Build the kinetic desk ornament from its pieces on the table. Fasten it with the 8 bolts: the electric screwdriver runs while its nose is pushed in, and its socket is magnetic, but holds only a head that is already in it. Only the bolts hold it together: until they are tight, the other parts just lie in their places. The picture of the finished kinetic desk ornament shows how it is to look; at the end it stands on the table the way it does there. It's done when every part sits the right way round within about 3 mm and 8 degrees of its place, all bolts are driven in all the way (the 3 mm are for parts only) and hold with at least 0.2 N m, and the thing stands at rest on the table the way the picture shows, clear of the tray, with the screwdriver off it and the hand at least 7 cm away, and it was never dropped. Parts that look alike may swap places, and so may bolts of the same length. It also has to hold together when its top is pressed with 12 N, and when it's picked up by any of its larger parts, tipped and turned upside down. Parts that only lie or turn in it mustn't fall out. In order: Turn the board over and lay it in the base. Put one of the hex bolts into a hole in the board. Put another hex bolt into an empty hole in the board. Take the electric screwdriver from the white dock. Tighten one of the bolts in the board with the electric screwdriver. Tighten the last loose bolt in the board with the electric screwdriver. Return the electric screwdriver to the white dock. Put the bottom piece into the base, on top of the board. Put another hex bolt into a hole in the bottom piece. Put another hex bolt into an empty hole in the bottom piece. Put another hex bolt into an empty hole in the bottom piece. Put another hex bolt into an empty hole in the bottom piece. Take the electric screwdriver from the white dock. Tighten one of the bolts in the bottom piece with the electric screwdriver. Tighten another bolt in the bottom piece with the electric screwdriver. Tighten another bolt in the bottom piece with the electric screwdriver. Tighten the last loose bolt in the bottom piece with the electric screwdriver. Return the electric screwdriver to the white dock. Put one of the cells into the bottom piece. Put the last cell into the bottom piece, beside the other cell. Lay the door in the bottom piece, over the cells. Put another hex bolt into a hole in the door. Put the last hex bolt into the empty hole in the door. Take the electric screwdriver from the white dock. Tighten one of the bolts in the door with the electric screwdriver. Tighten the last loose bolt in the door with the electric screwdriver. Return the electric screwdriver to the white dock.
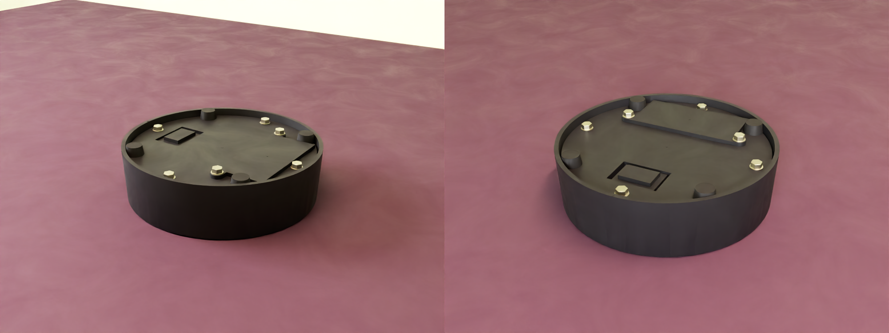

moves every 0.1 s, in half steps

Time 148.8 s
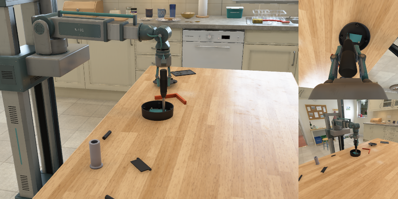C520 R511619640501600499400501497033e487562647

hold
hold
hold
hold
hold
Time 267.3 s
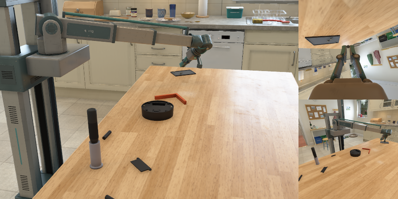C520 R546635775449571549420481444008e552591741

R455502352466512492500
R455500354466512492500
R455500352466514492500
R453500352468514492500
R450502349468514490500
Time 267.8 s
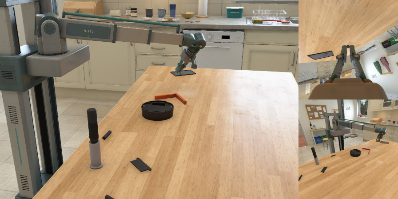C520 R537635747457582537414475456008e539585722

R450502349470514489500
R450504349470514489500
R452504348470516489500
R454504348469516487500
R454502348469516487500
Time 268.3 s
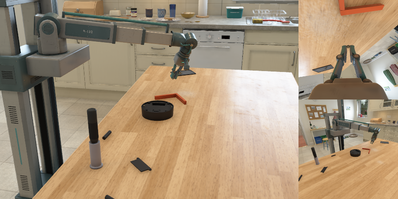C520 R528636718467591524408474470008e524581703

R454500350469516487500
R454500350469518487500
R455498352471518485500
R455498352471518485500
R455494352472518483500
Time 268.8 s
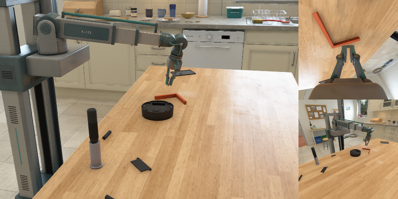C520 R520636690477597510403479486008e509578686

R455496352472518483500
R454498350472518483500
R455502352472518483500
R457502353474518482500
R457502353474518480500
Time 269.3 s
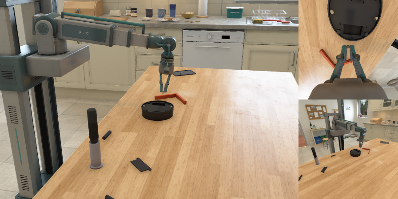C520 R511636662489599495401489500008e494576669

R457500353476518480500
R455506356476518480500
R456514360478516480500
R462528379481514483500
R471540406485510486500
